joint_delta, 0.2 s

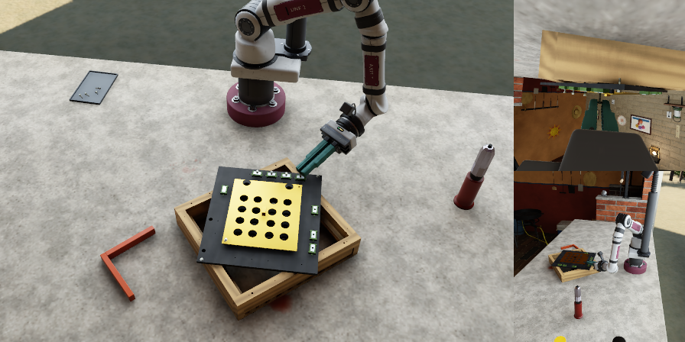R joints -66 55 115 -98 91 -36, 316 160 98, 72 -63 -30, 66 75 2, 6. Camera 1135 169 966, -67 -10 -73, -15 99 0

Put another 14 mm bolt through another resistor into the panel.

R498501500502498502494
